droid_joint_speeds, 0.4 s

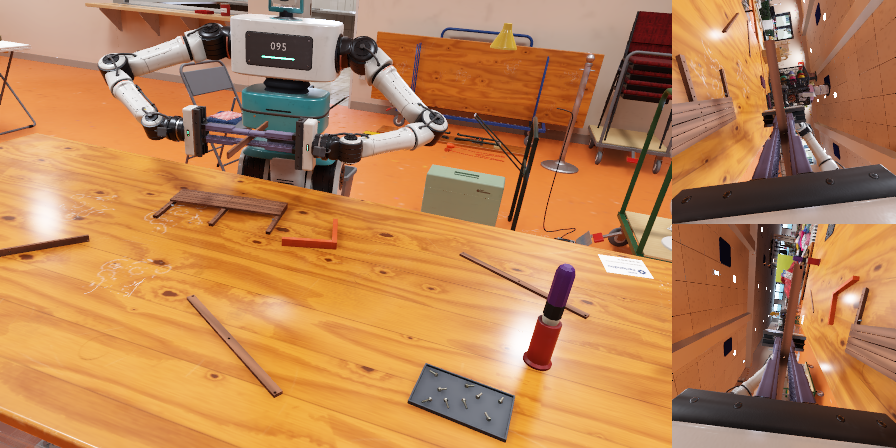R joints 61 56 -90 106 0 40 -29, 402 -14 189, 1 100 0, 0 0 -100, 15. L joints 35 50 -55 105 -31 45 -3, 402 10 189, 0 -100 0, 0 0 100, 15. Torso joints 316. Base. Camera 1610 417 570, -89 -13 -44, -17 98 7

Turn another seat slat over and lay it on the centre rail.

[0.00, 0.00, 0.00, 0.00, 0.00, 0.00, 0.00, 0.77, 0.00, 0.00, 0.00, 0.00, 0.00, 0.00, 0.00, 1.00, 0.000, 0.000, 0.000, 0.000]
